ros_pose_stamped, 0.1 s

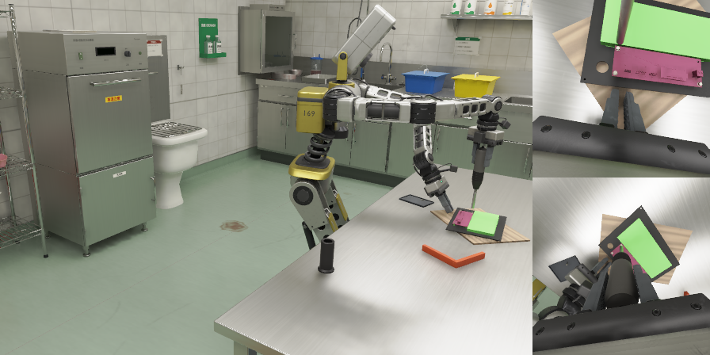R 572 -118 978, 0 0 -100, 75 -67 0, 37. L 491 -111 781, 54 -20 -82, -34 -94 0, 10. Base. Camera 254 -1911 1443, -25 92 -31, 96 27 2
right_pose: {position: {x: 0.5716, y: -0.1180, z: 0.9779}, orientation: {x: -0.913, y: -0.408, z: 0.001, w: 0.001}}
right_gripper: {position: 0.0374}
left_pose: {position: {x: 0.4907, y: -0.1106, z: 0.7813}, orientation: {x: 0.939, y: -0.166, z: 0.298, w: 0.052}}
left_gripper: {position: 0.0096}
base: {forward: 0.0000, left: 0.0000, turn_left: 0.000}

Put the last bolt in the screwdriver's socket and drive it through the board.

right_pose: {position: {x: 0.5716, y: -0.1179, z: 0.9879}, orientation: {x: -0.913, y: -0.408, z: 0.000, w: 0.000}}
right_gripper: {position: 0.0276}
left_pose: {position: {x: 0.4861, y: -0.1065, z: 0.7921}, orientation: {x: 0.944, y: -0.160, z: 0.286, w: 0.049}}
left_gripper: {position: 0.0098}
